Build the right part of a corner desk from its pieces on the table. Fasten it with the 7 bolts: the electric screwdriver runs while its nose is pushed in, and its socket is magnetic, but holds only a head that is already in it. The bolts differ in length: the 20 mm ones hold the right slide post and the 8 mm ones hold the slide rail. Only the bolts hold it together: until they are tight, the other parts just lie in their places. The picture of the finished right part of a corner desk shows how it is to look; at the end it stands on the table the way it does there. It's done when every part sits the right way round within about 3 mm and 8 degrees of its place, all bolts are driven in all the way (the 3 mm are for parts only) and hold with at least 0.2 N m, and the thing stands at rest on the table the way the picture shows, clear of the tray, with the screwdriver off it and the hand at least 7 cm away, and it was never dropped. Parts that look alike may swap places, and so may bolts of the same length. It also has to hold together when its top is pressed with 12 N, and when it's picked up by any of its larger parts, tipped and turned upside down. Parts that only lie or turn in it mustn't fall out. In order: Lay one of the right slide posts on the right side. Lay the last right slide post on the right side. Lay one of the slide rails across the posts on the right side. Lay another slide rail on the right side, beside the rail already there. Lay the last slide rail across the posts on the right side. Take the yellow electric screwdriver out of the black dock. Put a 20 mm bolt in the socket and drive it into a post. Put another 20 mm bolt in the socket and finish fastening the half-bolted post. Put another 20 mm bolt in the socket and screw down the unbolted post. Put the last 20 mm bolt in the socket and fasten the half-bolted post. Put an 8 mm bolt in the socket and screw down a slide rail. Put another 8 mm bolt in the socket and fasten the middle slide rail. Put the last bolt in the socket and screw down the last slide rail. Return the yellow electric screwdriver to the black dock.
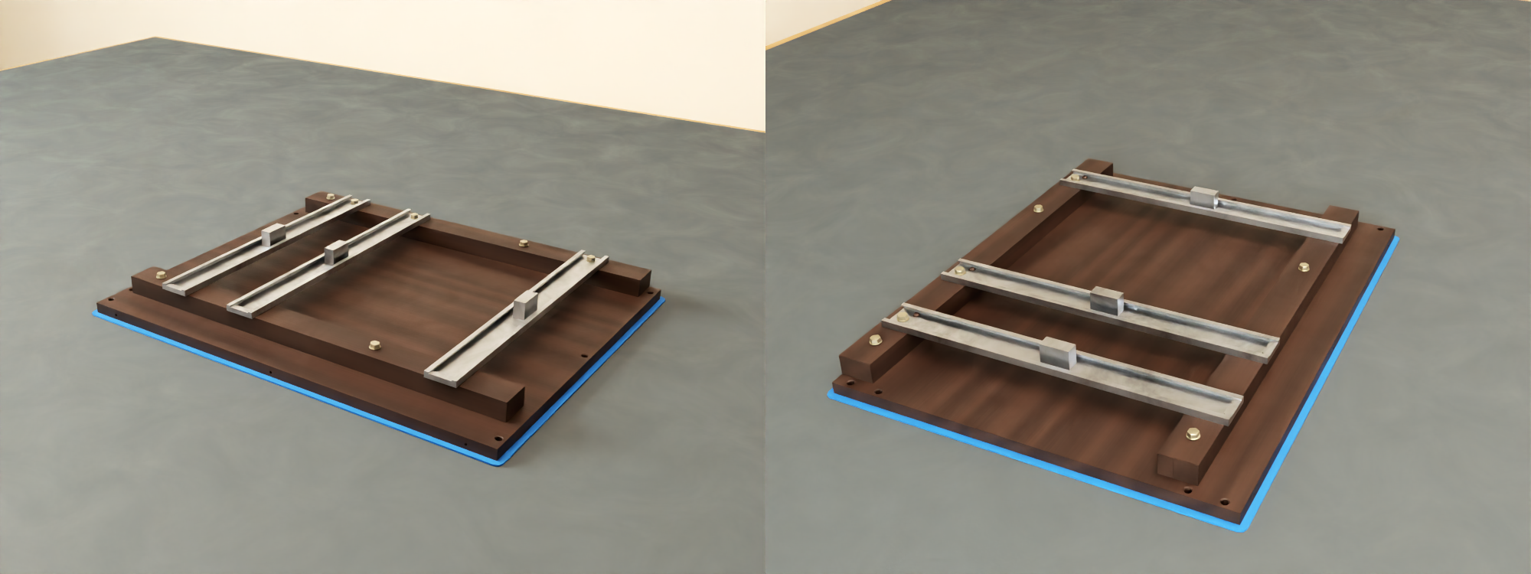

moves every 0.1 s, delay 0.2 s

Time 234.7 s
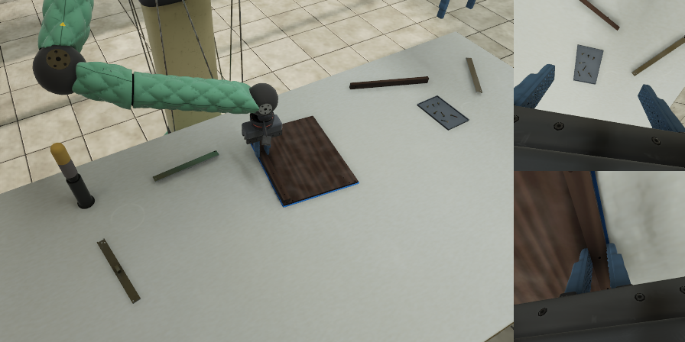C550 R506742472500600500407500464020e386649455 L653668551500600499588500548110e626588673

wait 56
R498502501
R498501501
R498500502
R498499502
R498499503
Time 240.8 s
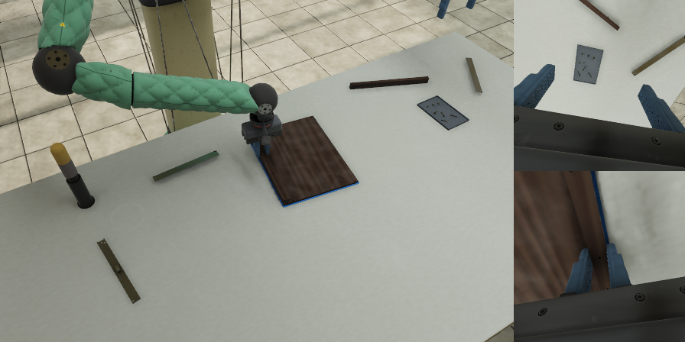C550 R506742472500600500407500464020e386649455 L653668551500600499588500548110e626588673

R498499502
R498500501
R499500501
R499501501
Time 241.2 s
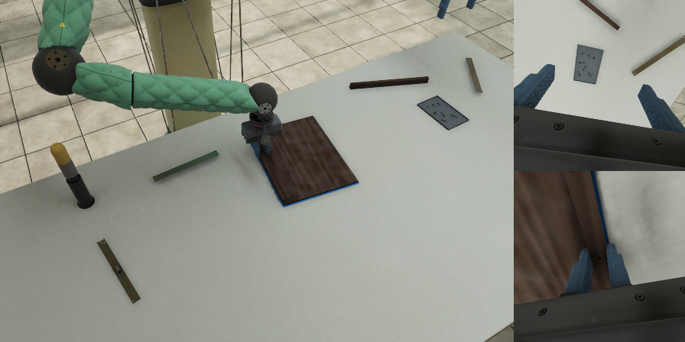C550 R505742473500600500407500464020e386649455 L653668551500600499588500548110e626588673

R499501502
R498501502
R498501501
R498500499
R499499498
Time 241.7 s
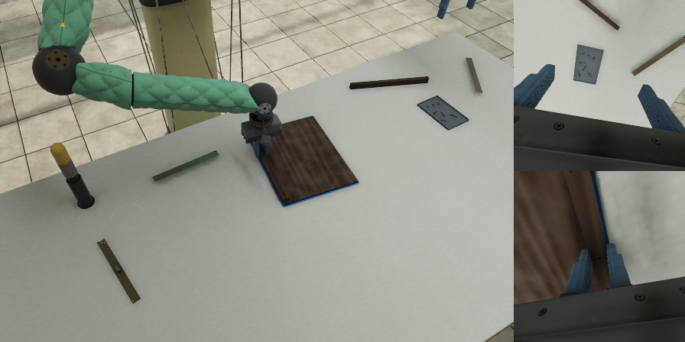C550 R505743473500600500407500464020e386649455 L653668551500600499588500548110e626588673

hold
R500499499
hold
R499500500
hold
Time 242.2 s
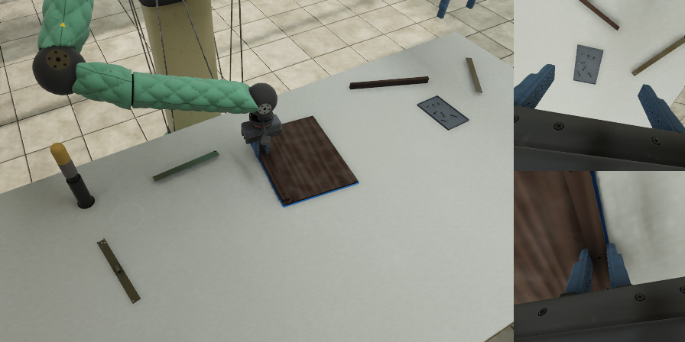C550 R505743473500600500407500464020e386649455 L653668551500600499588500548110e626588673

hold
R498501500
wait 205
R499501500500500500516 L498498501500500500497
L495501502500502500500
L490506503500505500486
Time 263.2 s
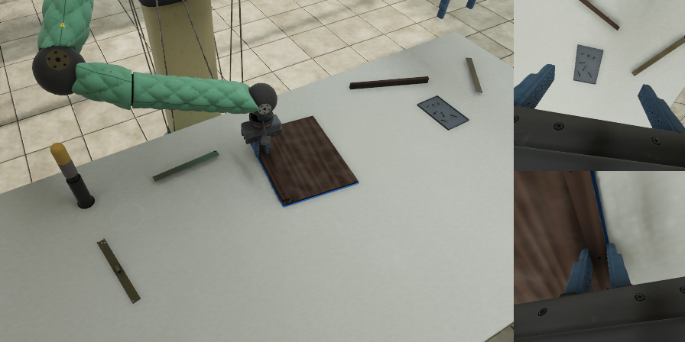C550 R505743473500600500407500464020e386649455 L653668551500600499588500548110e626588673

R499500500 L483513504500513500500
R499497500 L477518505500522500488
R499494501 L473520506500527500500
R499490501 L471521507500530500489
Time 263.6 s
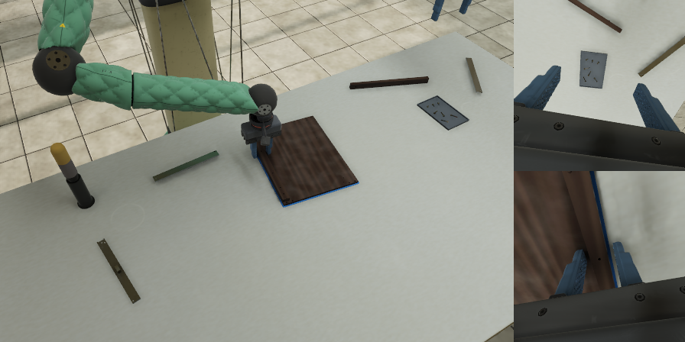C550 R505743473500600500407500464036e386649455 L646673552500600500595500530084e626589675

R499485501 L470523507499532500500
R499480500500500500504 L471524506499532500490
R500471501501500498500 L470525505500532500500
R502461502503499494500 L470525505500531500491
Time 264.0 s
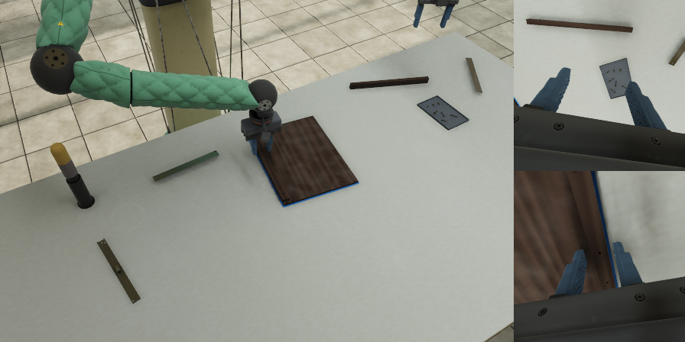C550 R505739473500600500407500464036e385648454 L636683554500600499600500491064e625591676

R503453504505498490500 L470526505500531500500e504503488
R503450506506498487503 L470526504500532500494
R503448508508497485500 L471525504500532500500
R504447509509497483500 L472527506500531500500
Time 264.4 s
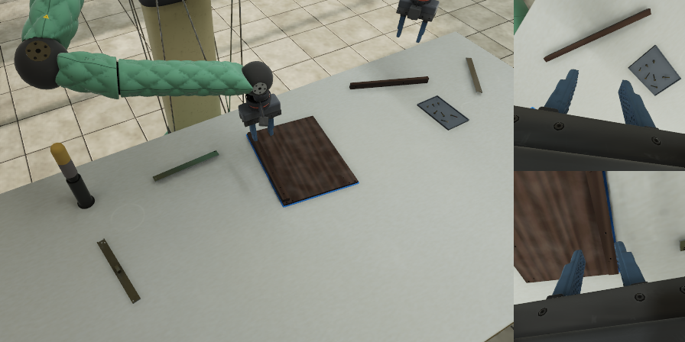C550 R507722474511599505408512462043e380642452 L624694556500600499584500446048e625592675

R506448511509497481500 L474527506499531500500
R507449512510496479500 L473529506500532500500
R508451513510496477500 L475528505500530500500
R510455513510497476505 L478526503500527500500e505507480
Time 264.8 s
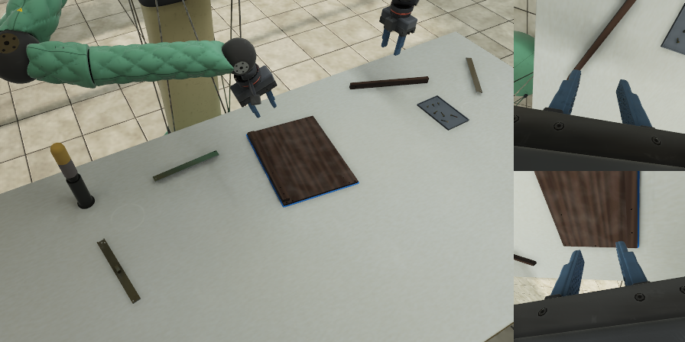C550 R510697479538590521419544462043e363638452 L610709559499600499544500410048e627596671

R510466511509497480500e485508507 L483523502500521500500
R509481508506498486500 L490517501500513500500
R507492505503499492500 L496510502499506500500
R503498504502500497497
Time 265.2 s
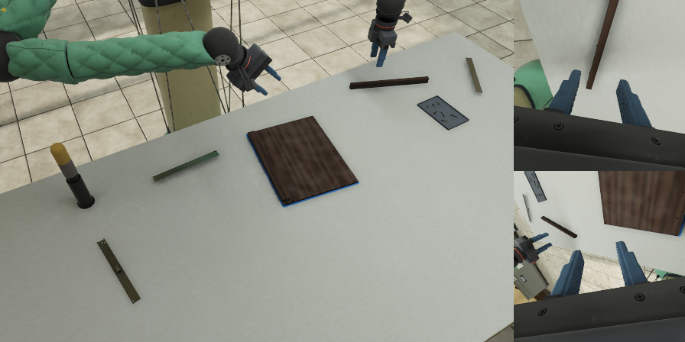C550 R513683483559574532434567465048e356639455 L604718559499600500516500401048e628598666

R500498502501500499500 L499499501500500500500
L498498500
hold
hold
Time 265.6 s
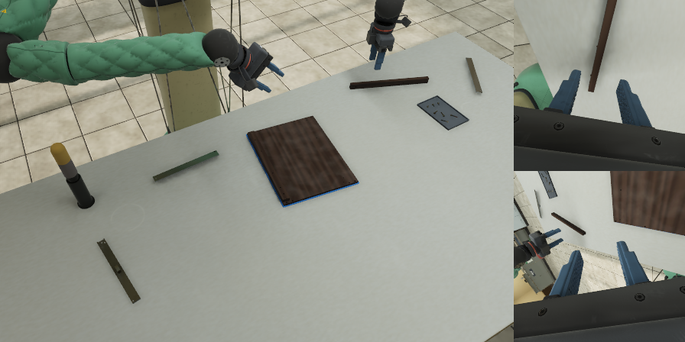C550 R515682484562571534438571466045e355641456 L604720559499600499513499401048e628598665

hold
hold
hold
hold
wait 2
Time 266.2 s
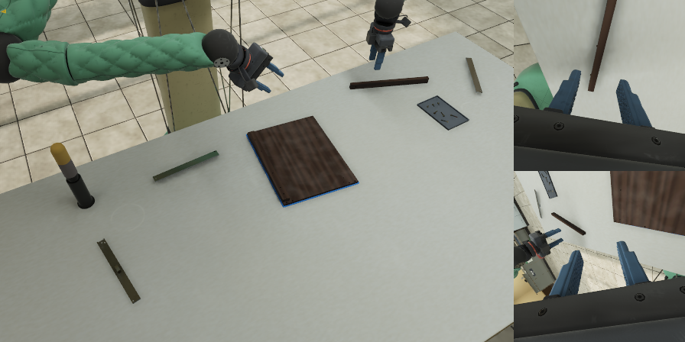C550 R515682484562571534438571466045e355641456 L603720559499600499513499401048e628598665

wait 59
L499501501500500500496
L499509502
L499519502500500499488
L499528502
L499532502
L499530502
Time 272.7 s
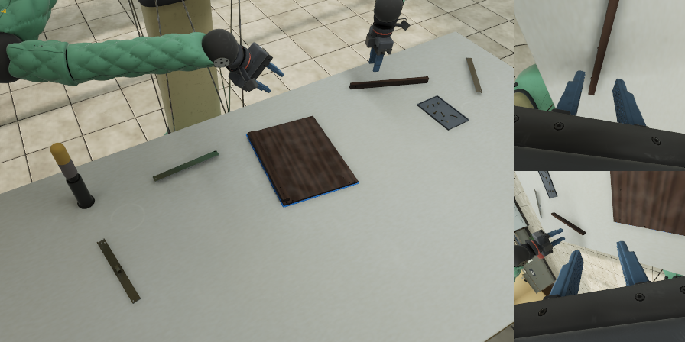C550 R515682484562571534438571466045e355641456 L604726560500600499513499401036e628601661

L499526502
L499521502
L499516501500500499503
L499512501
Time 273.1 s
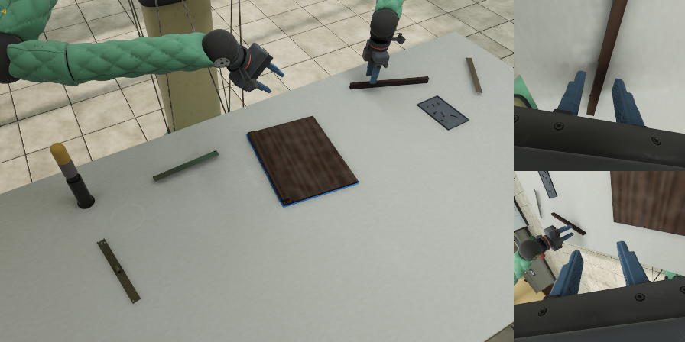C550 R515682484562571534438571466045e355641456 L604738560500600500513500401036e629605657

L498508500
L499502500500500500495
L499499500
hold
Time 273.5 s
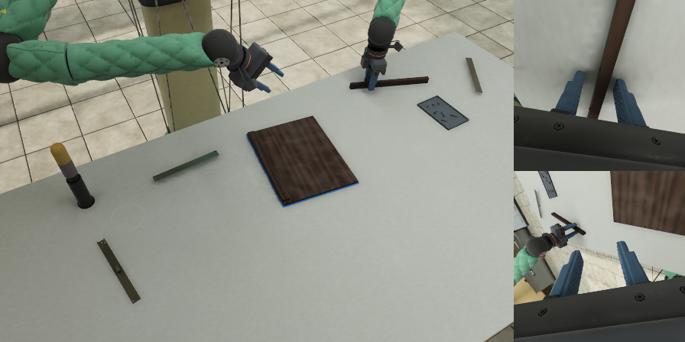C550 R515682484562571534438571466045e355641456 L604745560500600500513500401039e629608654

L499498501499500500466
hold
hold
hold
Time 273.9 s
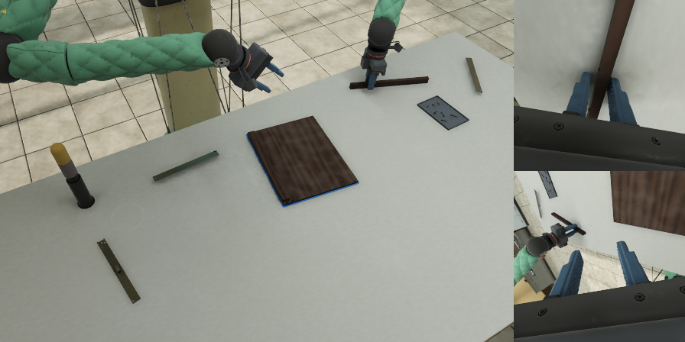C550 R515682484562571534438571466045e355641456 L604745560500600499513499401013e629608654

hold
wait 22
R499499501 L499498500
R503500505499504503500 L498495500
R508501510499508506500 L498490499e501496493
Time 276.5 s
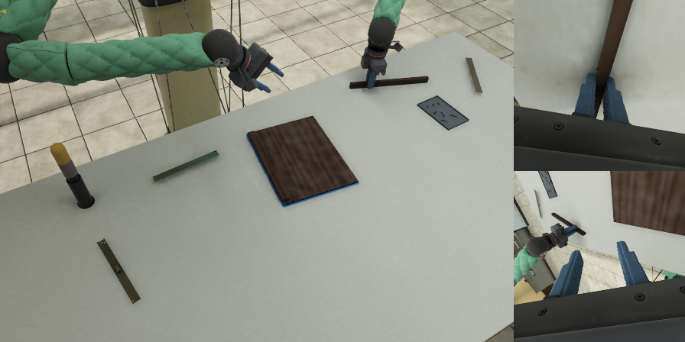C550 R515682484562571534438571466045e355641456 L604745560500600499513499401011e629608654

R516505517498515511500 L496482496
R521509522496521514500 L493474490
R525515522495523513500 L487470482501498501500
R525520517495521510500 L481468472501495503500
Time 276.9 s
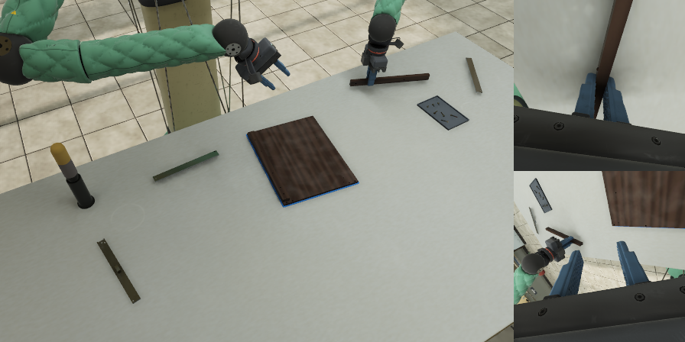C550 R521685490556580520423560479045e367642454 L602738558500600499513499401011e629605655

R519520510497514506500 L475470465500491506500
R512516505498507503500 L472472462500487509500
R504509502499503501500 L471475462501484511500e503501468
L470478461502483513500
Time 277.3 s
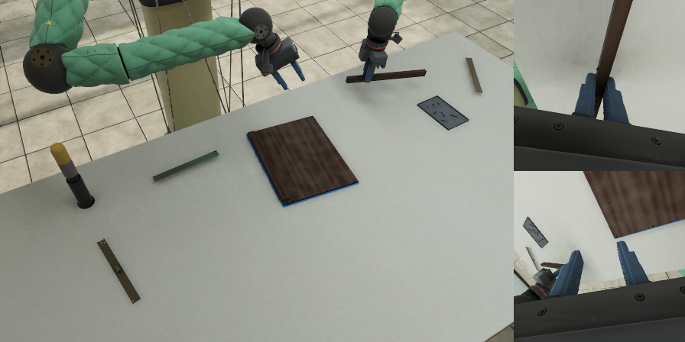C550 R530693495550587504414550494045e382649455 L593726544491600499525501403011e630604647

L470481462503483513500
L471483461503482513500
L469485459504481514500e498509461
L467485457505481515500
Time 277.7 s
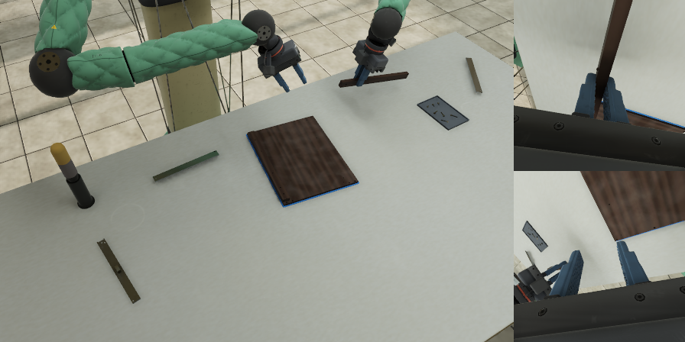C550 R531694496550587503414550495045e383651455 L581718527473596498549512413011e631606635

L468486457507481515500
L468488458508481515500e493514459
L468489460509481515500
L469489461510481515500
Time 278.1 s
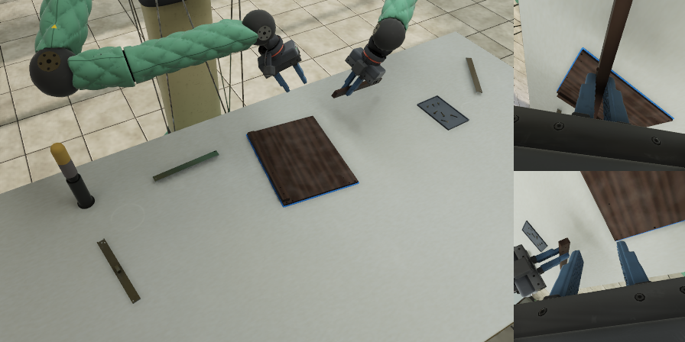C550 R531694496550587503414550495045e383650455 L570713511455589497565530430011e630609623

L469490462512482516500e489520461
L470489461513482517500
L469489460514482517500e485521460
L469492462515483517500
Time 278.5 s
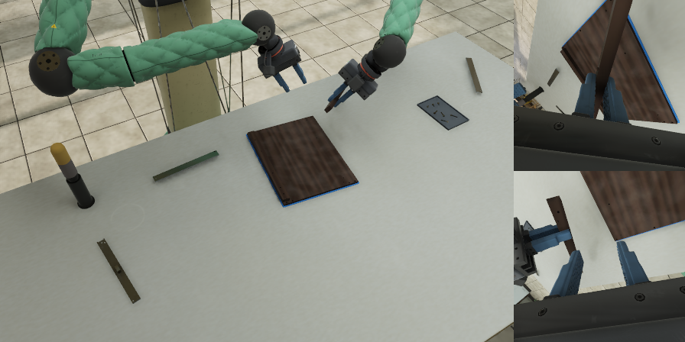C550 R531694496550587503414550494045e383650456 L555709491434575496570560460011e625617604

L469493464517484517500
L471495468517486517500e481526465
L476497477513490514500
L483500488509494509500
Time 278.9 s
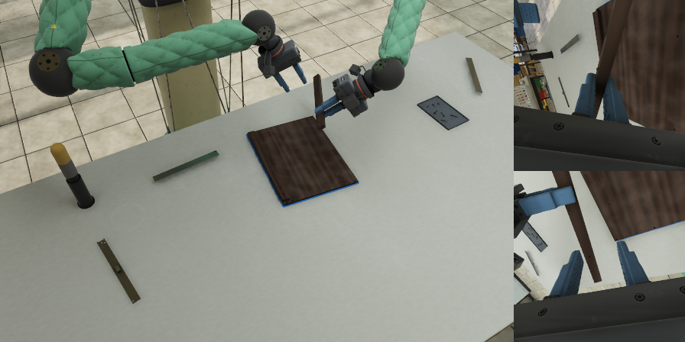C550 R531694496550587503414550495045e383650456 L545707477420559495559580489011e621623594

L491500496504496504500
L497498499501498501500
hold
hold
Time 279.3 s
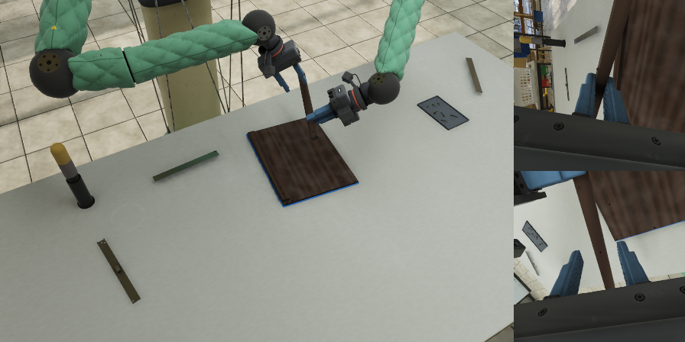C550 R531694496550587503414550494045e384650456 L539707471414550493550587503011e617629588

hold
R499499500
hold
hold
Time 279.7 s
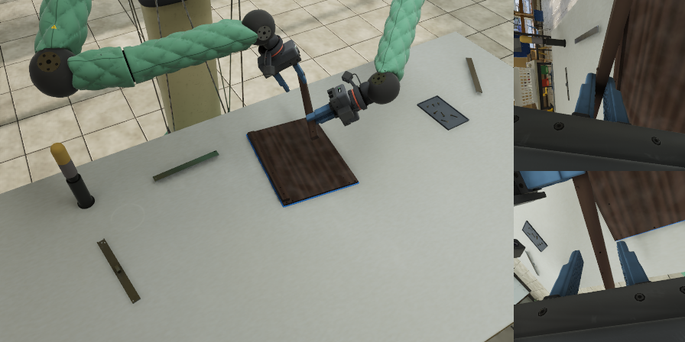C550 R531694495550587503414550495045e384650456 L539707471414550493550587503011e617629588

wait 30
R500500501500500500503
R505506501
R510512502500499501497
R512517502 L499499501
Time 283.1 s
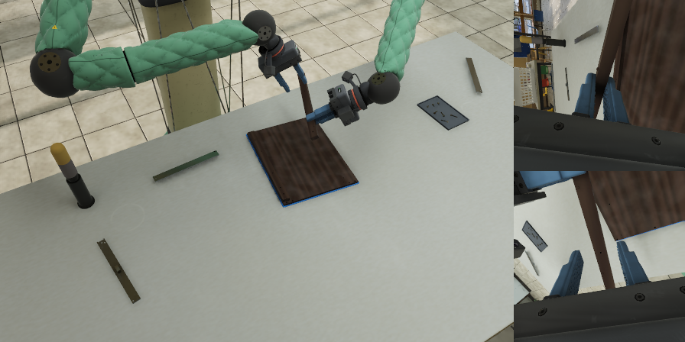C550 R532696496550587503414550494048e385651456 L539707471414550493550587503011e617629588

R512518502
R510517501
R507513501
R505510502
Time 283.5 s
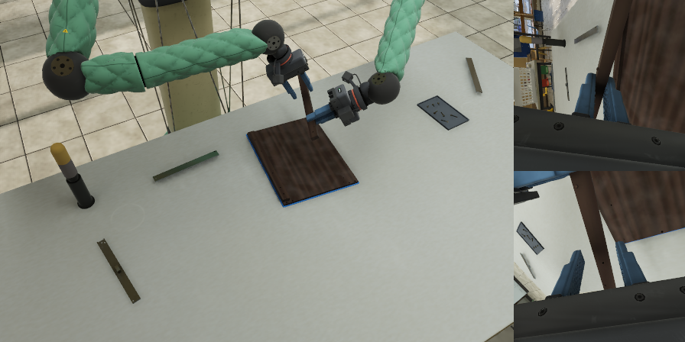C550 R538703496549587504413549494042e390655458 L539707471414550493550587503011e617629588

R503507502
hold
hold
R499498500500500500460
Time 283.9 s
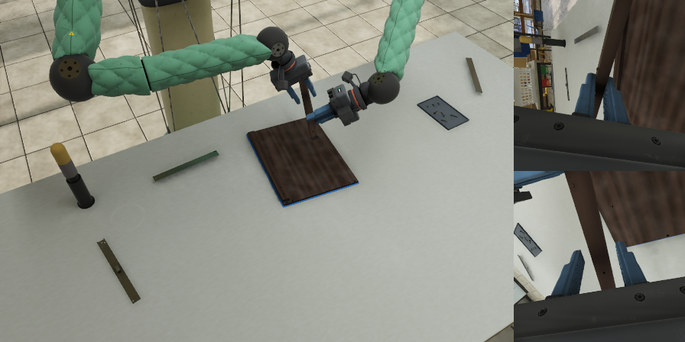C550 R539707497549587503413549494042e392656459 L539707471414550493550587503011e617629588

R499498500500500500460
R499498501500500500460
R499499501500500500460
hold
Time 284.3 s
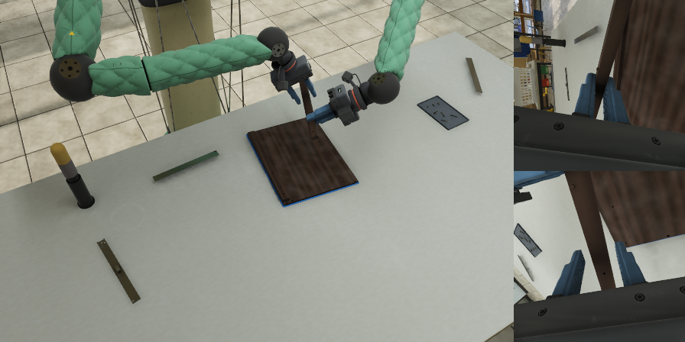C550 R540707496549587503413549494021e392656459 L539707471414550493550587503011e617629588

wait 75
L498498500500500500524
hold
hold
hold
L499499501
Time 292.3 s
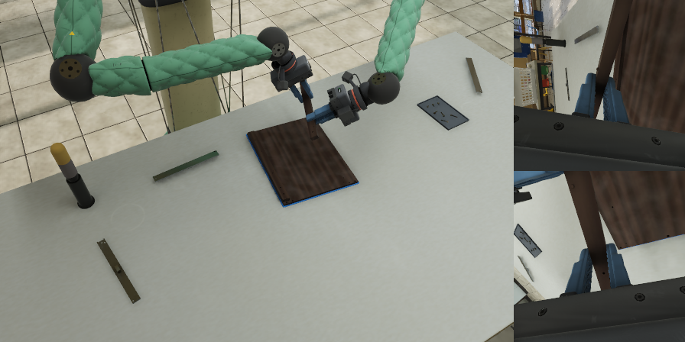C550 R540707496549587503413549494020e392656459 L539707471414550494550587503017e617629588

hold
L500498501
L504496501
L509493501
L515489502e501495497
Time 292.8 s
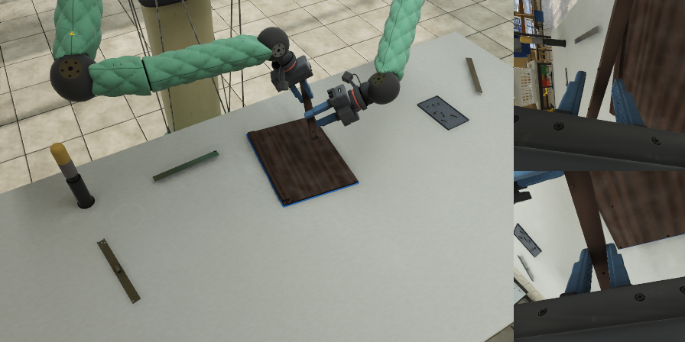C550 R540707497549587504413549494020e392656459 L539707471414550494550587503035e617629588

R497497500499499501500 L518486502
R495494497498498504500 L520485503
R496495493497495509500 L522487506
R501503487496492515500 L532487511e504494508
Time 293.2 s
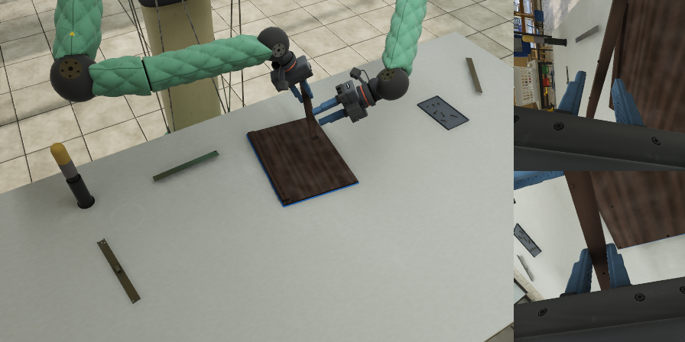C550 R539707496548588503412548493020e393655458 L547702472414550493550587503035e619625591

R506513482495489519500 L540489516500500500505
R510523479495488522500 L544491520
R510528479496488522500 L544494523500500499504e506495516
R510526482497489518500 L543494524500501497500
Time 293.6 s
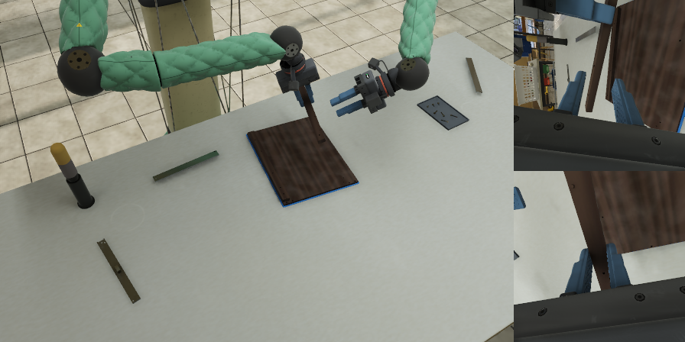C550 R541710490526597502406526478020e408646455 L561698477414550493550587503040e623622600

R507522486498492513500 L540495524500501495500
R503517491498496507500 L541496525500501494500e506492514
R500511496499498503500 L542497525499501493500
R499505499 L543499525499501492505e504492512
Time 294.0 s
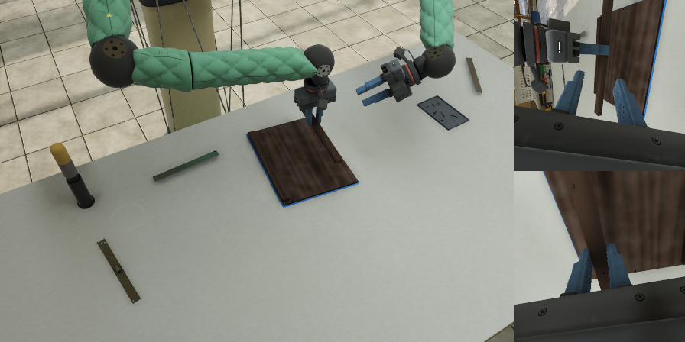C550 R545722482501600501407501464020e423643456 L581697488416554494554584502039e627617610

L544501526499501492504
R499499501 L541503527500501492500e502493510
L541504528500501491506
L543503527499501491500
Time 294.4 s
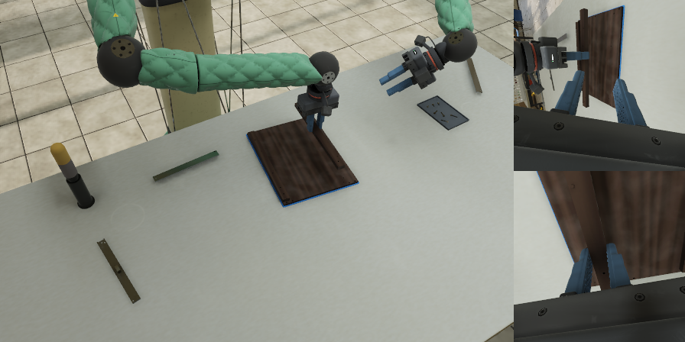C550 R545724482500600500407500463020e424644457 L600697499422563494563578501045e629612620

L544505529499502491503e502496510
L544504529500502490500
L543503529500502489500
L542505529500502489500e501496508
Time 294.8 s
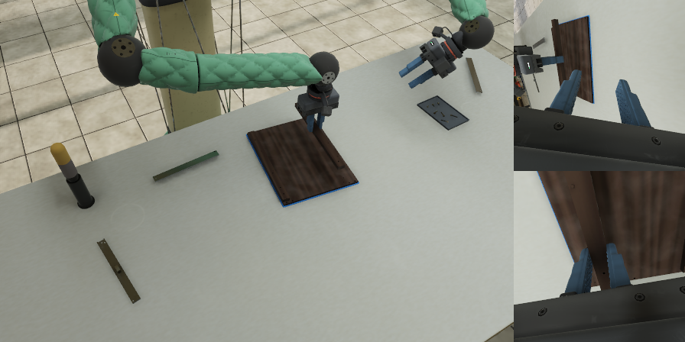C550 R546725482500600500407500463020e424644457 L619700511431572495572569499046e630608629

L543506529500501490503
L543505528499501490500
L541505528499502489500e500497505
L541506529500502489500
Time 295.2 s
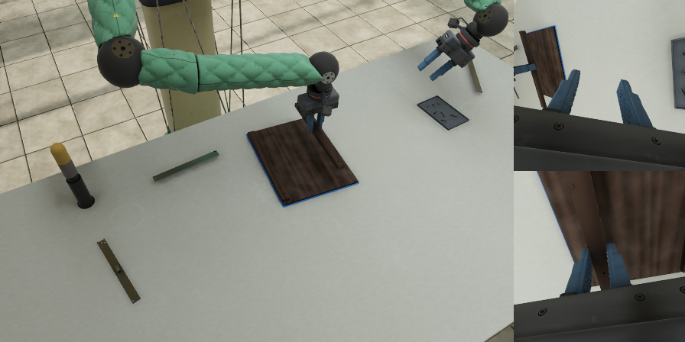C550 R545725482500600500407500463020e424644457 L638703523442582496582557497049e631605638

L542506529500502489500
L542507530500502488500
L543506531500502488505e500499503
L543506530500502488500
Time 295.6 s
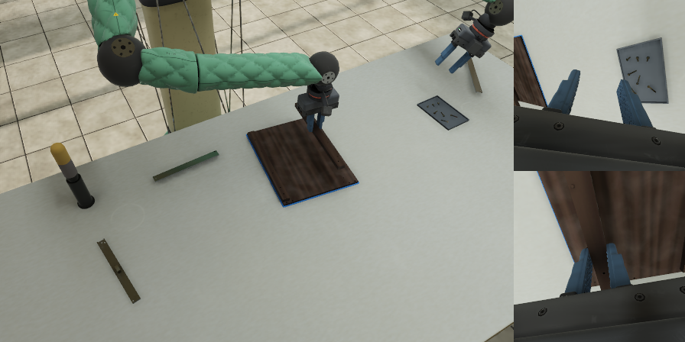C550 R545725482500600500407500463020e424644457 L656706536456590497590544494049e631603645

L544507530500502488500
L543508530500502488500
L541510529500503487500e500503497
L540510528501503487500
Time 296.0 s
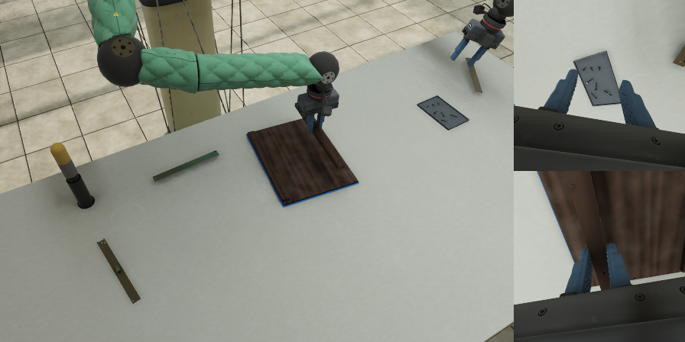C550 R545725482500600500407500463020e424644457 L673709547470595498595530492054e630602649

L541511528501502486503
L539513528500502487500
L532512523500502489496
L522512516500501492500
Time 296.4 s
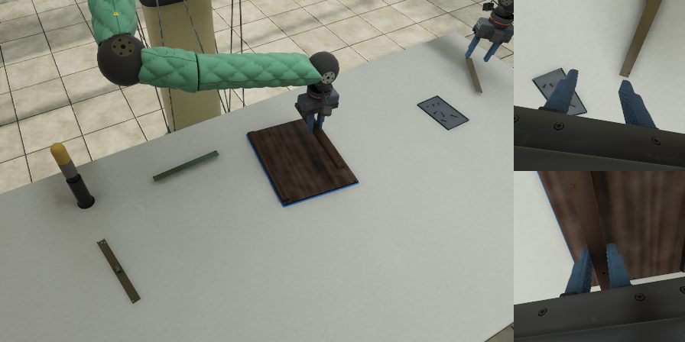C550 R545725482500600500407500463020e424644457 L693716561490600499599510488057e630602653

L511509508500501495500e501507483
Re506505503 L503503503
Le502506485
hold
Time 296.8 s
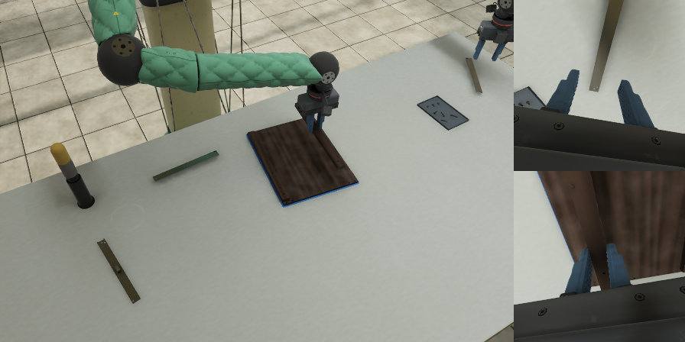C550 R545725482500600500407500463020e424643457 L702720567499600499599501486052e629603653

hold
hold
hold
hold
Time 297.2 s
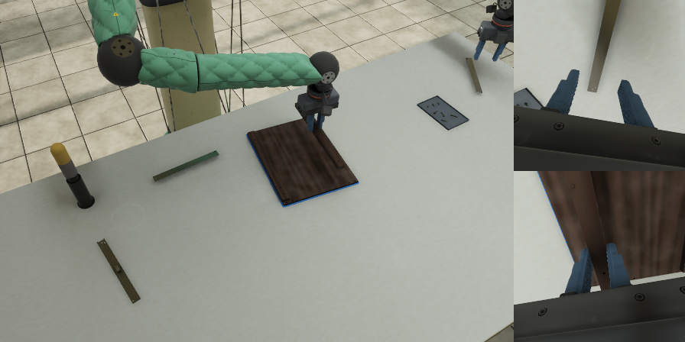C550 R545725482500600500407500463020e423644457 L702721567500600499599500486052e630603653

hold
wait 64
R500500501
R506506503
R512514505
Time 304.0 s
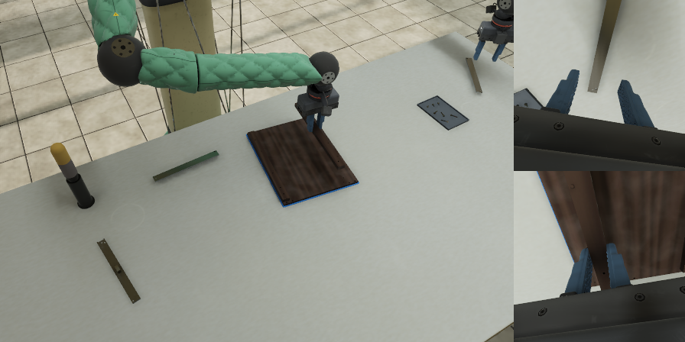C550 R546725482500600500407500463020e424644457 L702721567500600499599500486052e630603653

R515521507
R515525507
R508525504
R501520502
